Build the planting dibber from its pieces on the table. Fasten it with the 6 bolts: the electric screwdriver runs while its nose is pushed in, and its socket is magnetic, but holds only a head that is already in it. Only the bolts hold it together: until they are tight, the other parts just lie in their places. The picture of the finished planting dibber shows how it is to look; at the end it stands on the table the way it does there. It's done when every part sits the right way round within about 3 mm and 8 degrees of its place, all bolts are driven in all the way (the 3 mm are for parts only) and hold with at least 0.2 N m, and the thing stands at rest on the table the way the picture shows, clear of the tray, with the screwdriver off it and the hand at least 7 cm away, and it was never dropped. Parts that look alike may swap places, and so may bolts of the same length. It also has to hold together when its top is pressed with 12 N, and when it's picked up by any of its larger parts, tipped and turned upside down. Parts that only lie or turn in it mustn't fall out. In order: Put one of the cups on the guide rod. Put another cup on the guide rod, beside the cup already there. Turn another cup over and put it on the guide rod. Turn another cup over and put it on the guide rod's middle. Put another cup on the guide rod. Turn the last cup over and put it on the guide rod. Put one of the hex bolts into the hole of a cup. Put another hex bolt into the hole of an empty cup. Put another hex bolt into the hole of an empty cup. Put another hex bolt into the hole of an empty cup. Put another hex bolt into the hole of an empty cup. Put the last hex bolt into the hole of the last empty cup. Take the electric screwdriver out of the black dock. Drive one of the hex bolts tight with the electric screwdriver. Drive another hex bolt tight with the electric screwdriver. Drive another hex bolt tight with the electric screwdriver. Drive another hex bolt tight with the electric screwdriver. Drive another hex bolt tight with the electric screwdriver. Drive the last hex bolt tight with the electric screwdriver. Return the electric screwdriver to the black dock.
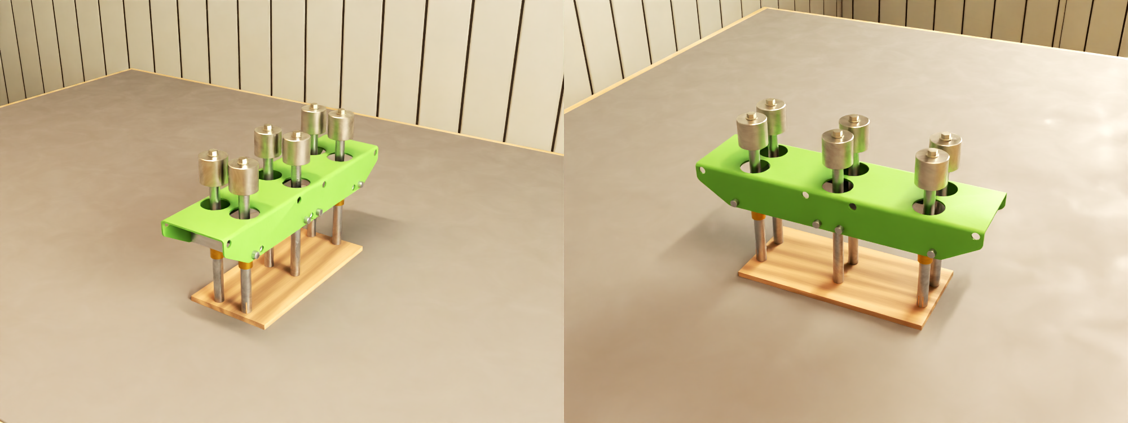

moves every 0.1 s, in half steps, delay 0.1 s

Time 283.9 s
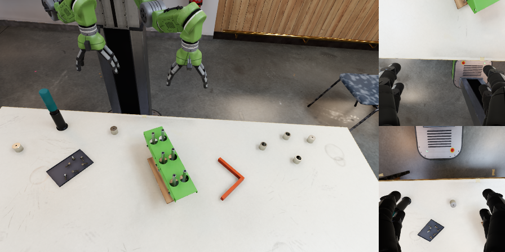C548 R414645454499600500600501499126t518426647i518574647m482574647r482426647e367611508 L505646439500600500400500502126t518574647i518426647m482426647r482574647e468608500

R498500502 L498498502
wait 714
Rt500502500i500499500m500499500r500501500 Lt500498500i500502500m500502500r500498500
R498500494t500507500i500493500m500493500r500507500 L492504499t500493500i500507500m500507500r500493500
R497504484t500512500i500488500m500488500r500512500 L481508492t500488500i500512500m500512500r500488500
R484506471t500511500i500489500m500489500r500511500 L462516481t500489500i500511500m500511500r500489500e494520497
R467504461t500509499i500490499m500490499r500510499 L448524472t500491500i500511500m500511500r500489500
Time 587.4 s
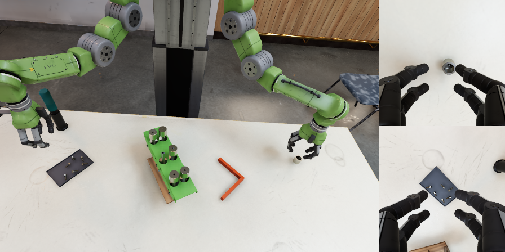C548 R386661372500600499486501599042t518471646i518529647m482529647r482471647e424615437 L630692393500600501586501448042t518529647i518471647m482471646r482529647e573627447

L519526508
L504518504
L498508502
hold
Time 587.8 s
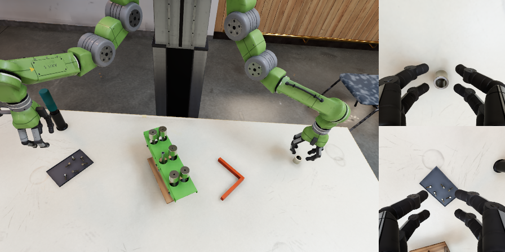C548 R386661372500600499486501599042t518471646i518529647m482529647r482471647e424615437 L634697395500600501586500448042t518529647i518471647m482471646r482529647e577626446

hold
hold
hold
hold
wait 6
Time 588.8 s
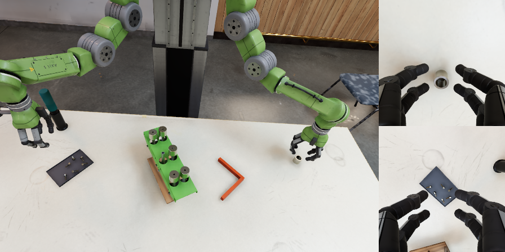C548 R386661372500600499486501599042t518471646i518529647m482529647r482471647e424615437 L634697394501600501586500448042t518529647i518471647m482471646r482529647e576626446

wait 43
L498502502
L498510502
L498518502
L498524500
L498522500
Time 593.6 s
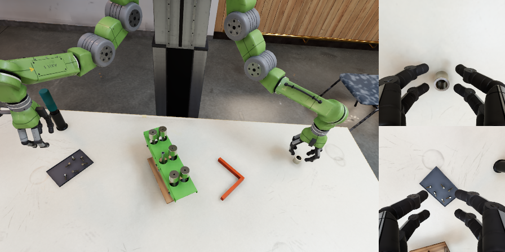C548 R386661372500600499486501599042t518471646i518529647m482529647r482471647e424615437 L634700394500600501586500448042t518529647i518471647m482471646r482529647e576626446

L500514502t500499500i500501500r500499500
L500508504t500493500i500507500m500506500r500493500
Lt500488500i500512500m500512500r500488500
Lt500488500i500512500r500488500
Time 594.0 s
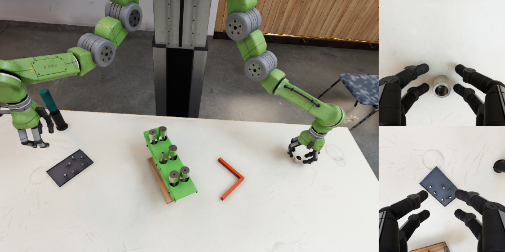C548 R386661372500600499486501599042t518471646i518529647m482529647r482471647e424615437 L634704394500600501586500448038t518527647i518473647m482472646r482527647e577627446

Lt500495500i500505500m500511500r500495500
Lt500496500i500505500m500499500r500500499
Lt500498499i500504499m500506498r500492498
Lt500492496i500513495m500515494r500483494
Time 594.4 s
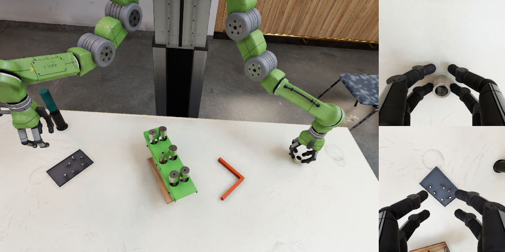C548 R386661372500600499486501599042t518471646i518529647m482529647r482471647e424615437 L634703394501600501586500448018t518516647i518483647m482479648r482522648e577627446

Lt500486494i500520491m500524490r500474490
Lt500485493i500521489m500528488r500471487
Lt500491496i500513493
hold
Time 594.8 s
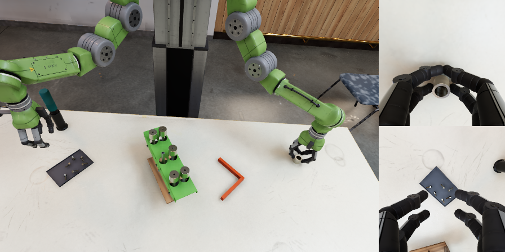C548 R386661372500600499486501599042t518471646i518529647m482529647r482471647e424615437 L634704394501600501586500448000t518507643i518496642m482479646r482520647e577627446

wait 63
L500486502
L498474500
L494468495
R500500502 L485470485498498498500
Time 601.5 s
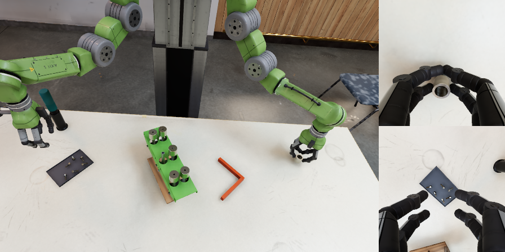C548 R386661372500600499486501599042t518471646i518529647m482529647r482471647e424615437 L634701394501600500586500448000t518507643i518496642m482479646r482520647e576627446

R510498503 L474468472494498495500
R522496504 L459470461491500489500
R541498507 L444468450484498477500
R559500507 L433468447475496468500
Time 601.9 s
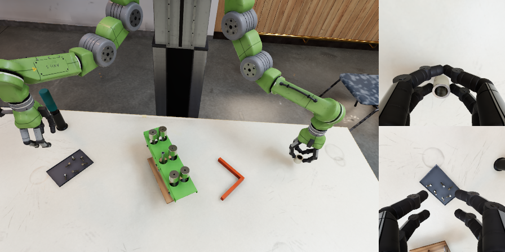C548 R388661373500600499486501599042t518471646i518529647m482529647r482471647e425616438 L628695388506600497586494449000t518507643i518496642m482479646r482520647e571628447

R577498508 L424468450467496463500
R593496508 L416470455463498463500
R601496512500494500500 L410470459461498463500
R603494513500486498500 L408470461461498465500
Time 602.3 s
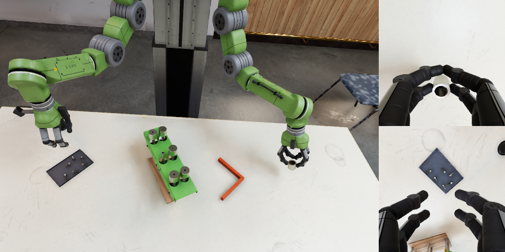C548 R404661374500600499486501599042t518471646i518529647m482529647r482471647e433618442 L613688377531592476581461456000t518507643i518496642m482479646r482519647e555634459

R605492511502462498500 L405468468459500467500
R605490507502436498500 L402466474457500469500
R607486507500420498500 L400468482457502471500
R605480509500416498500 L401470488456504474500
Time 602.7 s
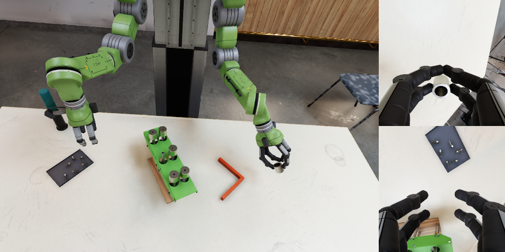C548 R427659376500600499460501592042t518471646i518529647m482529647r482471647e441619448 L594680369552571453569432473000t518507643i518496642m482479646r482519647e545637475

R605480511500414498500 L401474496454504476500
R605482511500414498500 L404474502454504476500
R605480509500414498500 L402474506454506478500
R605476509502416498500 L403474510452508480500
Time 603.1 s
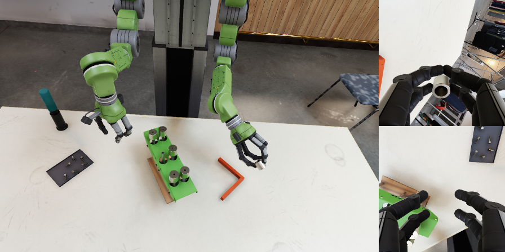C548 R449656378500600499414501550042t518471646i518529647m482529647r482471647e448615451 L573673367562542433554416497000t518507643i518496642m482479646r482519647e548637485

R603472509502416498500 L403474520450510480500
R599468510500416498500e526460496 L404472528450512480500
R597466510500418498500 L407474536450512482500
R597466510500424498500 L411478542451512484500
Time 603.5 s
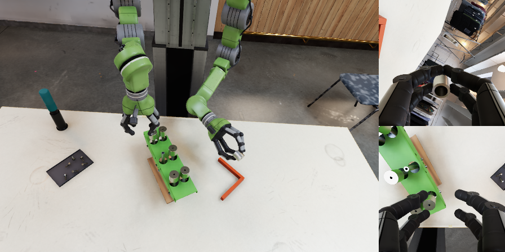C548 R471650379500600500401500490042t518471646i518529647m482529647r482471647e453608451 L552666371561507421542412524000t518507643i518496642m482479646r482519647e552638484

R595466510500448498500 L413480545451514486500
R593464510500474498500 L414476547451516486500
R593464508500490498500 L413474545453516486500
R593466508 L417474543459514487500
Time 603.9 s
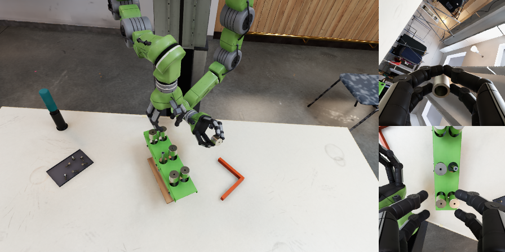C548 R492643381500600501412500452042t518471646i518529647m482529647r482471647e460601447 L533660380551473419537422550000t518507643i518496642m482479646r482519647e549639477

R583474505 L429476536469510493500
R569486504e533482483 L440478529481506494500
R545500504 L455482520490504497500
R524510502 L469488511
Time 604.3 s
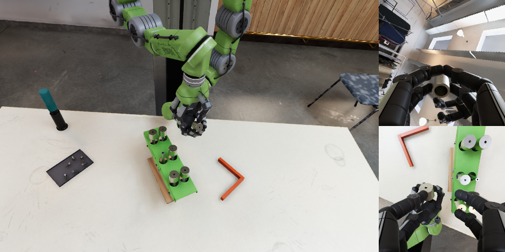C548 R510638382500600501413501450042t518471646i518529647m482529647r482471647e469597443 L517654388542452423538433563000t518507643i518496642m482479646r482519647e542640471

R510510501 L482492505
hold
hold
hold
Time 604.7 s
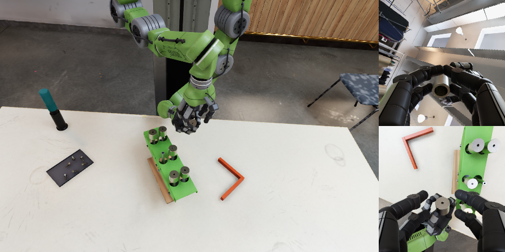C548 R513640382501600501413501451042t518471646i518529647m482529647r482471647e471597442 L513653390542450424538434564000t518507643i518496642m482479646r482519647e540640470

hold
hold
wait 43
R500502502
R500508502
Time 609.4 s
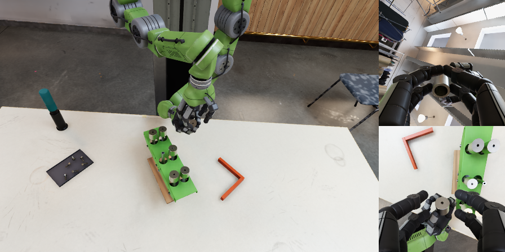C548 R513640382501600501413501451042t518471646i518529647m482529647r482471647e470598442 L513653390542450424538434564000t518507643i518496642m482479646r482519647e540640470

R498516502500498500500
R498526502
R498530502498498500500
R500524504
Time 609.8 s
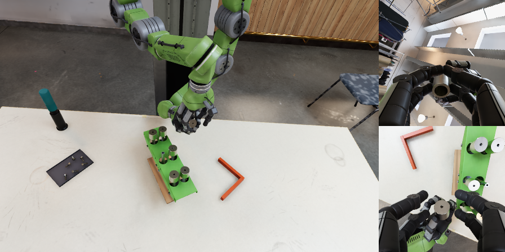C548 R513644381501600501413501450042t518471646i518529647m482529647r482471647e470600442 L513653390542450424538434564000t518507643i518496642m482479646r482519647e540640470

R498516504t500504500i500496500m500496500r500504500
R498508502t500509500i500490500m500490500r500510500
R500504502t500512500i500487500m500488500r500512500
Rt500511500i500489500m500488500r500512500
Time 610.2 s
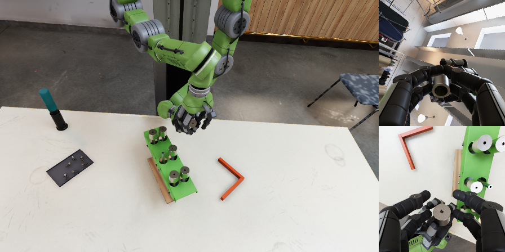C548 R513647382501600500414501449030t518477646i518523647m482524647r482476647e470602443 L513653390542450424538434564000t518507643i518496642m482479646r482519647e540640470

Rt500502499i500495498m500495498r500506498
Rt500505497i500490495m500486494r500514494
R498500502t500510494i500483490m500477489r500523489 L498498502
Rt500512494i500481490m500474488r500526488
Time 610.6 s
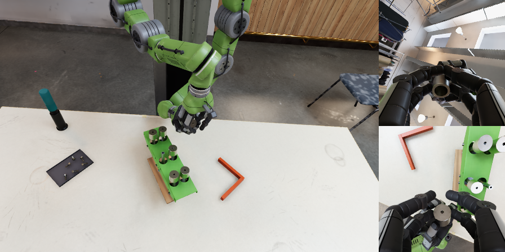C548 R513648382501600500414501449010t518485645i518512644m482521647r482480647e470602443 L513653390542450424538434564000t518507643i518496642m482479646r482519647e540640470

Ri500488494r500525489
Rt500504498i500494498m500475489
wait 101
Li500510495m500527489r500473488
Lt500501500i500501499m500518493r500482493
Lt500513503i500486503m500503498r500498498
Lt500521504i500476505m500493500r500509500
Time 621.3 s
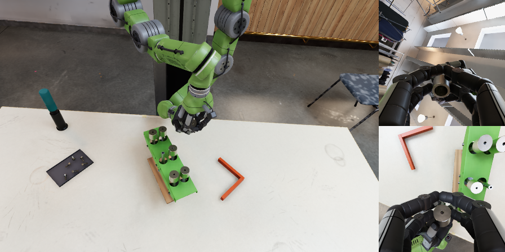C548 R513648382501600500414501449000t518491642i518503640m482520646r482480646e470603443 L513653390542450424538434564000t518508643i518495642m482479647r482520647e540640470

Lt500519503m500492500r500510500
Lm500491500r500510500
Lm500496500r500505500
Lr500501500
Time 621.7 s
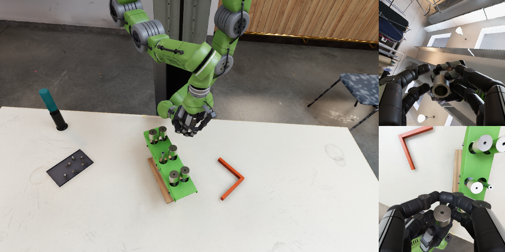C548 R513648382501600500414501449000t518491642i518503640m482520646r482480646e470603443 L513653390542450424538434564040t518529647i518473647m482471646r482529647e540640470

R500496500 L498500502m500501500r500499500
R503492492 L495504508i500499500
R509484483 L493508511
R516478473 L498508500
R519472464 L507504483504500502500
